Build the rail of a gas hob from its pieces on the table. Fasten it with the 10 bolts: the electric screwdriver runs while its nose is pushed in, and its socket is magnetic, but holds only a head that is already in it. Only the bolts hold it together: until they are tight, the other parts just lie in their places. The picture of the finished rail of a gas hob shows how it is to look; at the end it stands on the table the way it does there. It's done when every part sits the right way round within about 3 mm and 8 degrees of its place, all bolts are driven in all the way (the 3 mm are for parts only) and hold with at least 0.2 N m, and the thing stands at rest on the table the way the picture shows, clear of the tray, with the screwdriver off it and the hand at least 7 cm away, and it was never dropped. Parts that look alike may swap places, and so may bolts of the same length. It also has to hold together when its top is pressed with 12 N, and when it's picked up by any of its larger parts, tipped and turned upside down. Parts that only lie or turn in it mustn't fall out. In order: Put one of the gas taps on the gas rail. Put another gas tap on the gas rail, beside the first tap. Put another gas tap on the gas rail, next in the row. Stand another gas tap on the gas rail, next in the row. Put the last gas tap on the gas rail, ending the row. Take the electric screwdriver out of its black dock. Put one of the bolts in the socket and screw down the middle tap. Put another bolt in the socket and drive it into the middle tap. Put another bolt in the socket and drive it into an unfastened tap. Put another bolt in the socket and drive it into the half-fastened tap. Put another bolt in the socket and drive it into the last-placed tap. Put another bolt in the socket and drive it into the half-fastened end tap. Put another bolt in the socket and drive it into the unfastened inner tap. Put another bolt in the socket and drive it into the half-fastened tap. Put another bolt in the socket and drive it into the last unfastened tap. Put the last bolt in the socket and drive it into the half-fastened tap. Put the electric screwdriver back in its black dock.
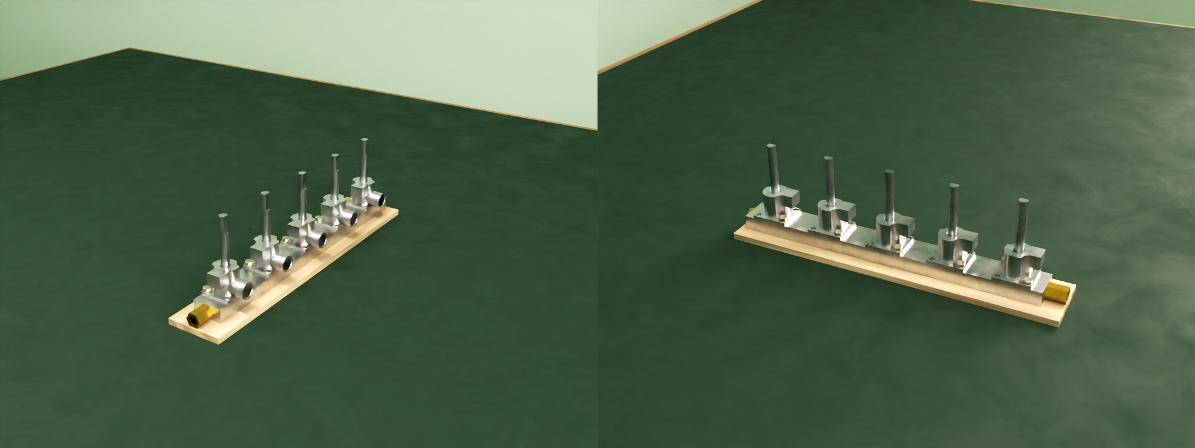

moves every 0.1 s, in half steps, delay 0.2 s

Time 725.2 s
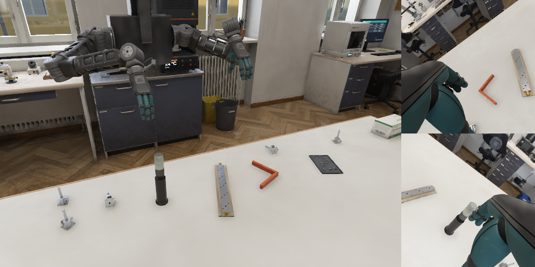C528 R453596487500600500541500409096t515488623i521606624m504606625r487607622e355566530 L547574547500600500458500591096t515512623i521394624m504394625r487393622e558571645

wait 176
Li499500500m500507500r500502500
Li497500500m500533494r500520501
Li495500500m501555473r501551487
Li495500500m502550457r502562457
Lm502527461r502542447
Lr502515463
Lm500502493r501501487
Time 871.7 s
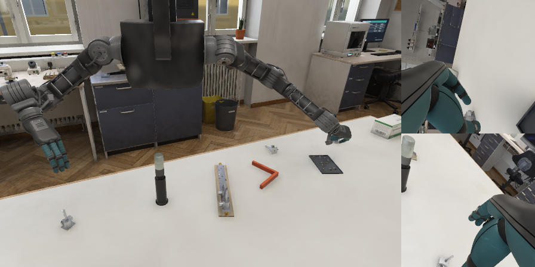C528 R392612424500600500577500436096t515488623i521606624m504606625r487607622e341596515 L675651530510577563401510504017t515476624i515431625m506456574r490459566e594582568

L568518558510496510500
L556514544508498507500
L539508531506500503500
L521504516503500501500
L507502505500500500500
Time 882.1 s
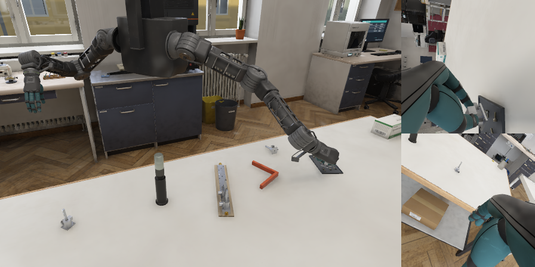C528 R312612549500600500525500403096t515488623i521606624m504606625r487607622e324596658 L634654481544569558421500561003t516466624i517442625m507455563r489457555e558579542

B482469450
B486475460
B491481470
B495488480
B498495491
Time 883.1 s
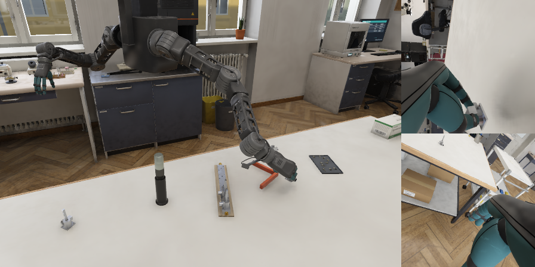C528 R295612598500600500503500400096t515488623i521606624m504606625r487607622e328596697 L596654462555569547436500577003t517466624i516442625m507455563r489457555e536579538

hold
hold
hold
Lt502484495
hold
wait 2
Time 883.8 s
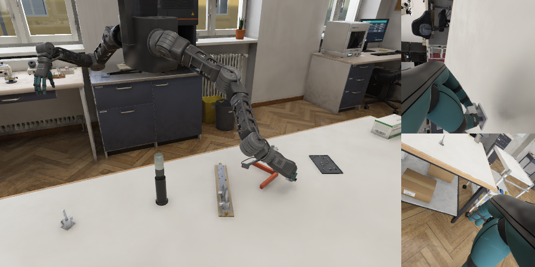C528 R295612598500600500503500400096t515488623i521606624m504606625r487607622e328596697 L595654462555569547436500577003t517466624i516442625m507455563r489457555e536579538

hold
Lt501484494
hold
hold
L494496501500504500500i503515494
L485492502500512500500
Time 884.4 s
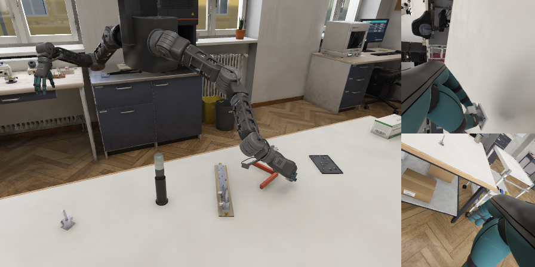C528 R295612598500600500503500400096t515488623i521606624m504606625r487607622e328596697 L595654462555569547436500577003t516466624i516442625m507455563r489457555e536579538

L470490504500526500500e522496550
L455484505500540500500e524506578
L445482509500550500500e519520597
L443486510500554500500e506532603
L441488509500556500500e494538598
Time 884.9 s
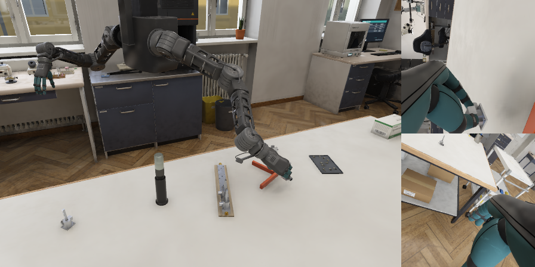C528 R295612598500600500503500400096t515488623i521606624m504606625r487607622e328596697 L588651462564569533455500589003t516466624i517442625m507455563r489457555e541580554

L441490509500558500500e486536591
L440492507500558500500e481532583
L441494506500556500500e483522570
L442496503498556501500e488508560
L442496503498556501500e497492548
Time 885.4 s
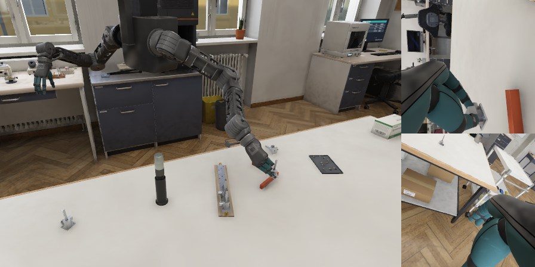C528 R295612598500600500503500400096t515488623i521606624m504606625r487607622e328596697 L572649463572569496506499600003t516466624i517442625m507455563r489457555e538588578

L443500505500558500500e509472536
L444502507500558500500e525448523
L452502509501550502500e527446510
L462502506501538502500t503484495e515468505
L467504503501532502500e504488502
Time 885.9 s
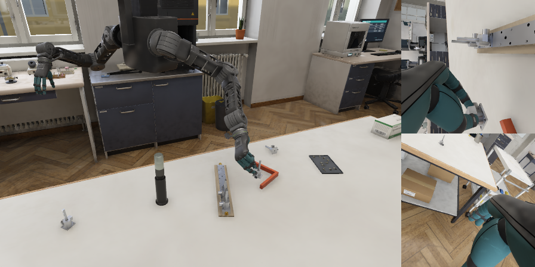C528 R295612598500600500503500400096t515488623i521606624m504606625r487607622e328596697 L555648464559569458558499581003t516466624i517442625m507455563r489457555e541581586

L469504502500530500500e499496503
L473504502500530500500t502484494e500498500
L473504502500530500500e497508502
L472502500500530500500e484532505
L465504499500532500500e468558509
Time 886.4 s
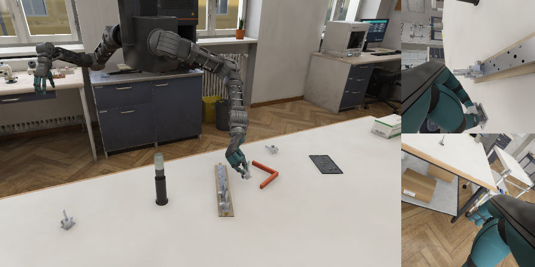C528 R295612598500600500503500400096t515488623i521606624m504606625r487607622e328596697 L547649464546569445577500564003t517466624i517442625m507455563r489457555e541580587

L456508500498542501500e453580502
L449512504498552501500e455572489
L446512503500554500500
L453512502500550500500
L466512501500538500500
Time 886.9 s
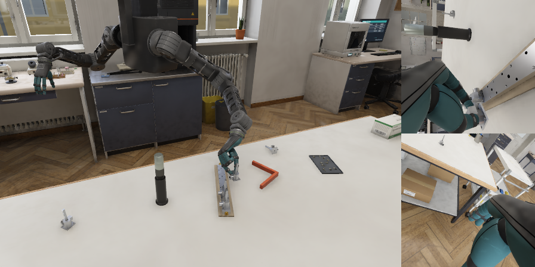C528 R295612598500600500503500400096t515488623i521606624m504606625r487607622e328596697 L535651464522569431595501530003t517466624i517442625m507455563r489457555e532595586

L477510500500524500500
L487506501502512499500
hold
hold
hold
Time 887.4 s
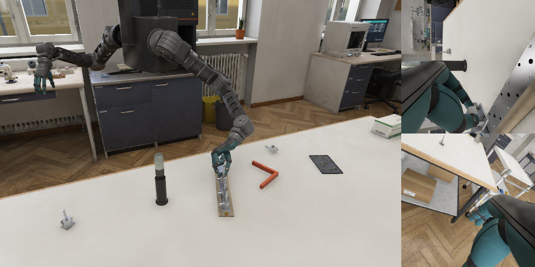C528 R295612598500600500503500400096t515488623i521606624m504606625r487607622e328596697 L527653464504569428600500506003t517466624i517442625m507455563r489457555e532597582

hold
hold
hold
Li501514495
hold
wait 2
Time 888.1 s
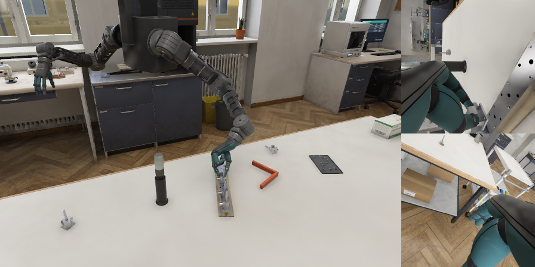C528 R295612598500600500503500400096t515488623i521606624m504606625r487607622e328596697 L527653464504569428600500506003t517466624i516442625m507455563r489457555e532597582

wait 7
Lt501484494
hold
hold
Li503515494
hold
hold
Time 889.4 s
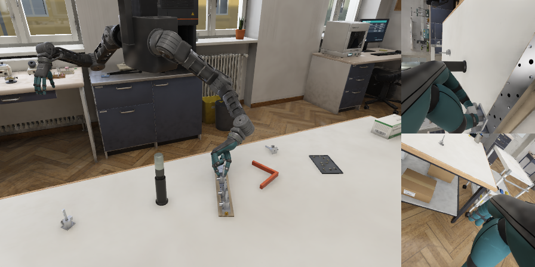C528 R295612598500600500503500400096t515488623i521606624m504606625r487607622e328596697 L527653464504569428600500506002t516466624i516442625m507455563r489457555e532597582

hold
hold
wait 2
L500502500
L503506501499502498500
L504510502498506497500
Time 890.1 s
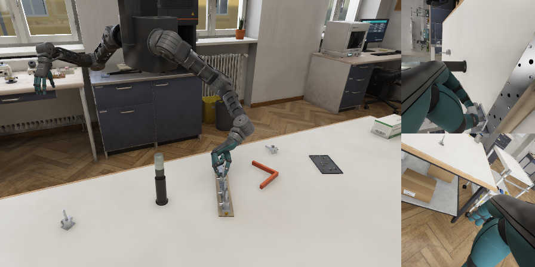C528 R295612598500600500503500400096t515488623i521606624m504606625r487607622e328596697 L527653464504569428600500506002t516466624i517442625m507455563r489457555e532597582

L506516503495508496500
L506520503495508496500
L503518505498506497500
L499514503498504497500t502484495
L500510500
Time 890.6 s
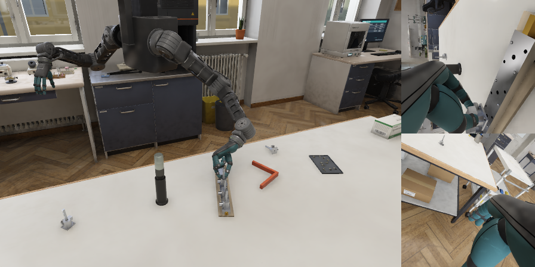C528 R295612598500600500503500400096t515488623i521606624m504606625r487607622e328596697 L528657465502567426600497500002t516466624i517442625m507455563r489457555e531599580

L500508500
L500506500
Lt503484494
hold
L500504500t503483494i502514495
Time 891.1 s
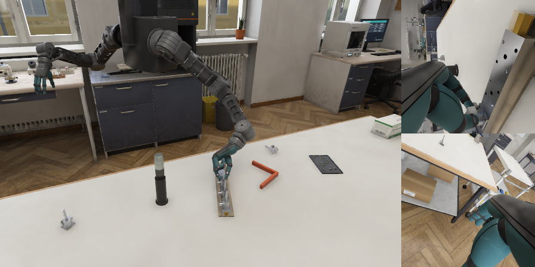C528 R295612598500600500503500400096t515488623i521606624m504606625r487607622e328596697 L528659465502566425600496499003t516466624i517443625m507455563r489457555e530599580

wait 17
Lt503483494
hold
hold
hold
hold
hold
Li501513495
hold
Lt504483494
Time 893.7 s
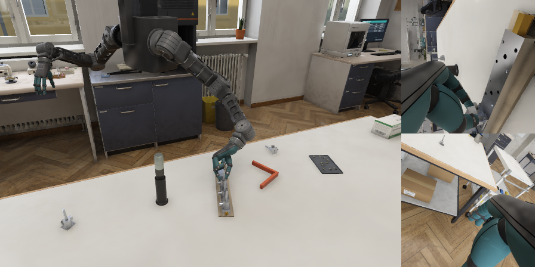C528 R295612598500600500503500400096t515488623i521606624m504606625r487607622e328596697 L528659465502566425600496499003t516466624i517442625m507455563r489457555e530599580

hold
hold
Lt503483494
L498500501
L497496499500498500500
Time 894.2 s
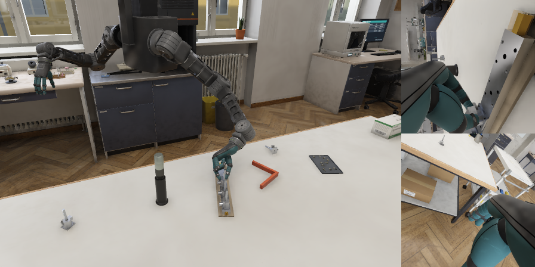C528 R295612598500600500503500400096t515488623i521606624m504606625r487607622e328596697 L528659465502566425600496499003t517466624i516443625m507455563r489457555e530599580

L496494498501494502500
L497494495501492502500t502483494
L498500497500494500500
L500506500
L500508500500498500500t501483494
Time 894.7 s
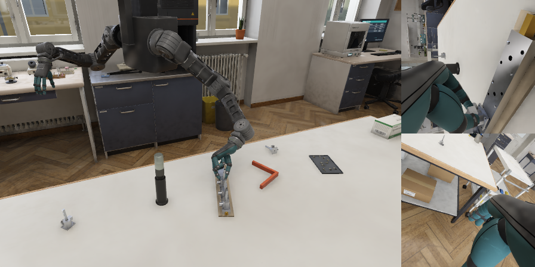C528 R295612598500600500503500400096t515488623i521606624m504606625r487607622e328596697 L528658464505567426600497503003t517466624i516442625m507455563r489457555e530599581

L500506500
L498504501
L498504501
hold
hold
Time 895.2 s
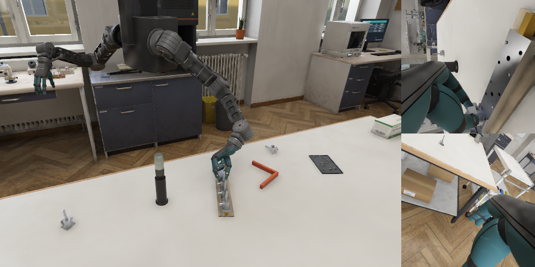C528 R295612598500600500503500400096t515488623i521606624m504606625r487607622e328596697 L528659464505567426600496504003t516466624i516442625m507455563r489457555e529600581

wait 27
Lt502483494
hold
hold
hold
hold
hold
hold
hold
L500498500
L500496500
L501492502500502500500
L502492503499502498500
L501498502499502498500
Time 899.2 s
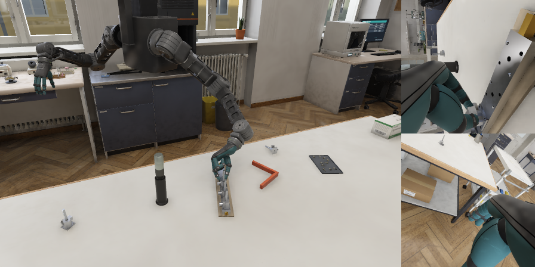C528 R295612598500600500503500400096t515488623i521606624m504606625r487607622e328596697 L528658465505567426600497504003t516466624i516442625m507455563r489457555e529600581

L500504500
L501506497
L502506499
L501504502
L501504502
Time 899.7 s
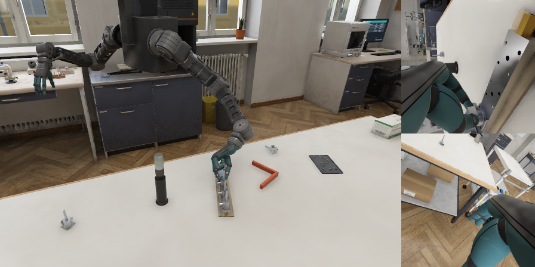C528 R295612598500600500503500400096t515488623i521606624m504606625r487607622e328596697 L528659465505566425600496503003t516466624i516442625m507455563r489457555e529600581

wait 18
Lt501483494
hold
hold
hold
hold
hold
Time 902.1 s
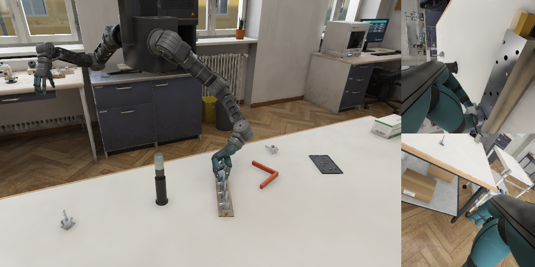C528 R295612598500600500503500400096t515488623i521606624m504606625r487607622e328596697 L528659465505566425600496503002t516466624i516442625m507455563r489457555e529600581

hold
hold
hold
hold
hold
Lt502484494
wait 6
L501500502
L501498502
L501494502
L500492500503502501500
L500492500
hold
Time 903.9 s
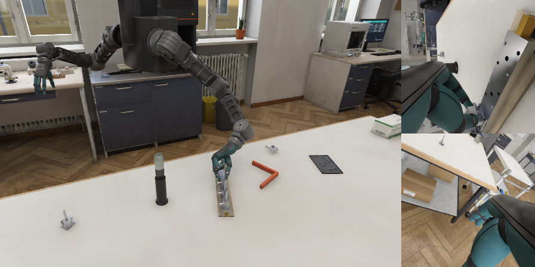C528 R295612598500600500503500400096t515488623i521606624m504606625r487607622e328596697 L528658465504567426600496502002t516465624i516442625m507455563r489457555e530599581

L500502500
L500506500
L500506500
L500504500
L498504501
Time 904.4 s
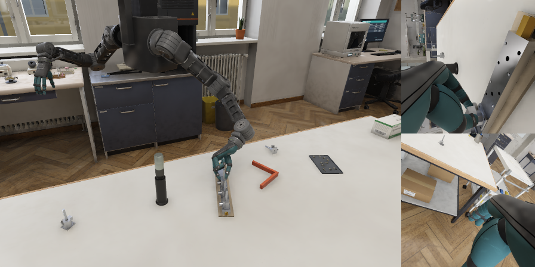C528 R295612598500600500503500400096t515488623i521606624m504606625r487607622e328596697 L528659465504567426600496502002t516465624i516442625m507455563r489457555e530600581

L498504501
hold
hold
hold
hold
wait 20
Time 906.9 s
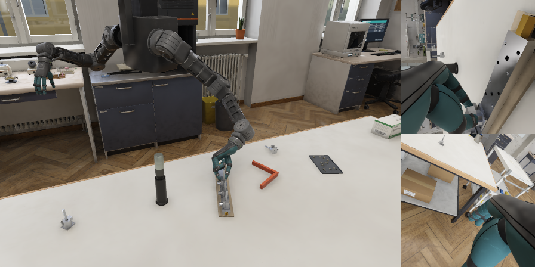C528 R295612598500600500503500400096t515488623i521606624m504606625r487607622e328596697 L528659465504567426600496502002t515466624i516442625m507455563r489457555e530600581

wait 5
L498502501
L498498501e507492500
L500496500
L501496497499498503500
hold
L497502499
L499504498
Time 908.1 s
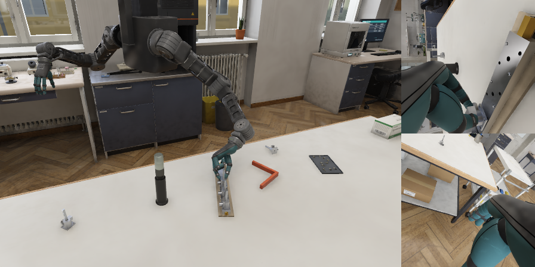C528 R295612598500600500503500400096t515488623i521606624m504606625r487607622e328596697 L528658465504567426600497503002t515465624i516442625m507455563r489457555e530599581

L499506498
L500506500
hold
L500504500
hold
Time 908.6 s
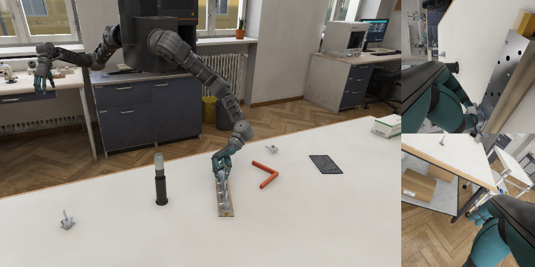C528 R295612598500600500503500400096t515488623i521606624m504606625r487607622e328596697 L528659465504567426600498503002t515465624i516442625m507455563r489457555e530600581

hold
hold
hold
hold
hold
Lt503484494
hold
hold
hold
hold
hold
hold
hold
hold
hold
hold
hold
hold
hold
Li502514495
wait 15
L501500502
L501496502
L501494502
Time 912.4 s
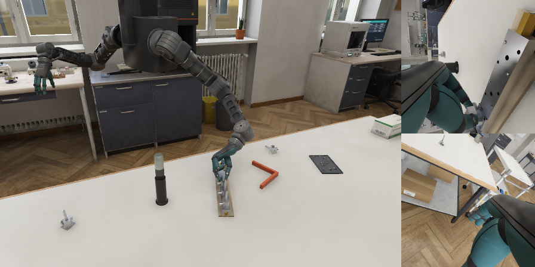C528 R295612598500600500503500400096t515488623i521606624m504606625r487607622e328596697 L528659465504567426600498503003t516465624i516442625m507455563r489457555e530600581

L501492502i503515495
L501494502t502484495
L502498499
L502504499
L500506500
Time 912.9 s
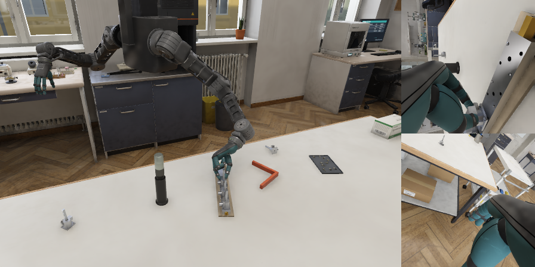C528 R295612598500600500503500400096t515488623i521606624m504606625r487607622e328596697 L528658465504567426600498503002t516465624i517442626m507455563r489457555e530599581

L499506503
L499506503t502484494
L498506501
hold
hold
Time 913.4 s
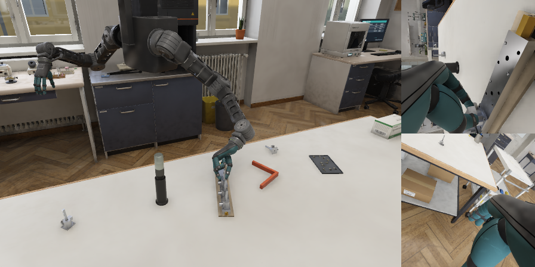C528 R295612598500600500503500400096t515488623i521606624m504606625r487607622e328596697 L529658465504567426600498503002t516466624i517442625m507455563r489457555e530599581

hold
hold
hold
hold
Lt503484494
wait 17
Lt504484494
hold
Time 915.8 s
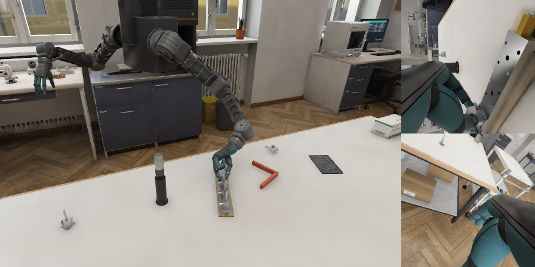C528 R295612598500600500503500400096t515488623i521606624m504606625r487607622e328596697 L529658465504567426600498503003t516466624i517442625m507455563r489457555e530599581

hold
hold
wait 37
L498502501
L497500502
L498500501
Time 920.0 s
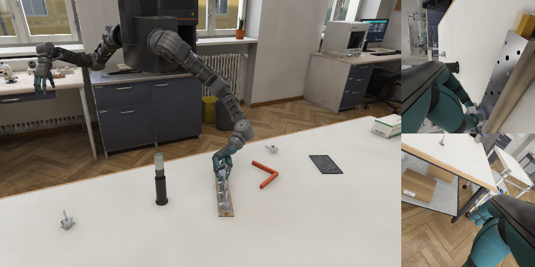C528 R295612598500600500503500400096t515488623i521606624m504606625r487607622e328596697 L529658465504567426600498503003t517466624i517442625m507455563r489457555e530599581

L497500499t502484495i501515494
L499500498502502499500
L499502498
L501504497
L500504500
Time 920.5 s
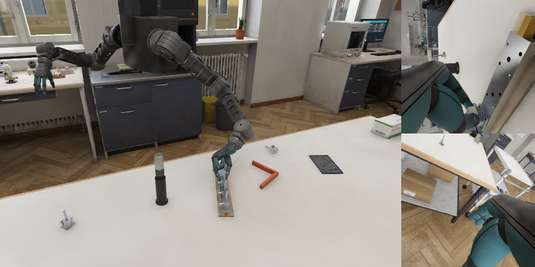C528 R295612598500600500503500400096t515488623i521606624m504606625r487607622e328596697 L528658465503568426600497502003t517466624i516442625m507455563r489457555e530599581

L500504500
hold
hold
L501502502
hold
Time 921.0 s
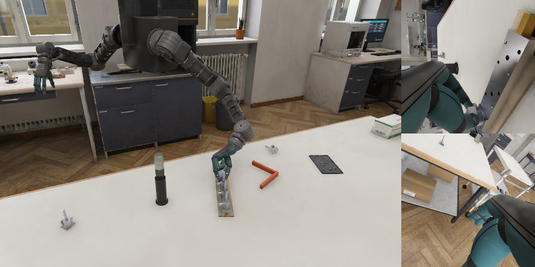C528 R295612598500600500503500400096t515488623i521606624m504606625r487607622e328596697 L528659465503568426600497502003t517466624i516442625m507455563r489457555e530599580

hold
hold
Lt502484494
hold
hold
hold
hold
Lt502485495
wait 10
Lt501485495
hold
hold
hold
hold
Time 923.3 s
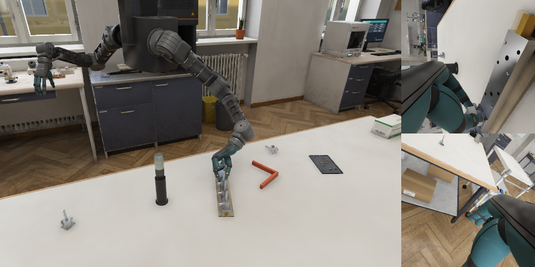C528 R295612598500600500503500400096t515488623i521606624m504606625r487607622e328596697 L528659465503568426600497502002t516466624i516442625m507455563r489457555e530599580

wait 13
Lt501485495i503516494
hold
Lt500489497i502511496
Lt500497499i500503499
Lt500501500i499499500
Lt501503500i500497500
Lt501505500i500494500m500500501r500500501
Lt500508500i499492500m500499503r500502505
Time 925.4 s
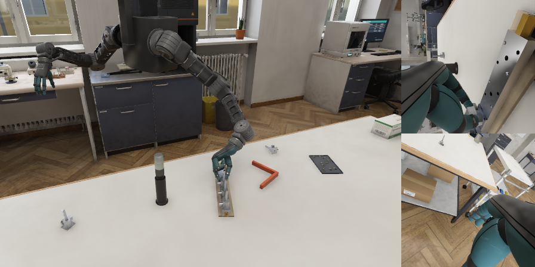C528 R295612598500600500503500400096t515488623i521606624m504606625r487607622e328596697 L528659465503568427600497502006t516468624i515440626m507455563r489457555e530599580

Lt499505500i499494500m500501506r501503506
Lt499502500m500504506r501502507
Lm499502506r500501505
Lm499499504r500500504
Lm500499504
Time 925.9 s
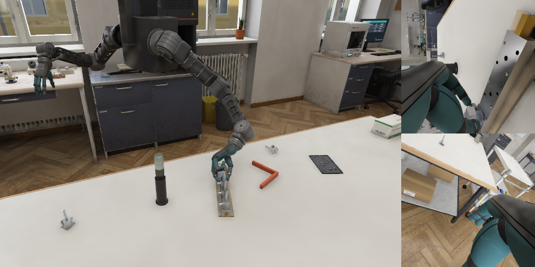C528 R295612598500600500503500400096t515488623i521606624m504606625r487607622e328596697 L528659465503568427600497502014t515474624i515432625m507458570r490460563e530599580

Lm500500502
Lm500500502r500500501
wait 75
L499498503
L499494505
L500488512
L499476519
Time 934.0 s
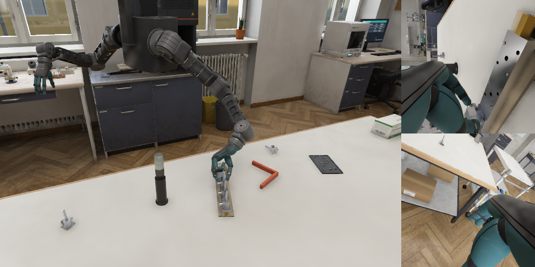C528 R295612598500600500503500400096t515488623i521606624m504606625r487607622e328596697 L528659465503568426600497502015t515474624i515432625m506456574r490460566e530599581

L499464526
L500456528e493498536
L500458523
L496468516e490504522
L499480510
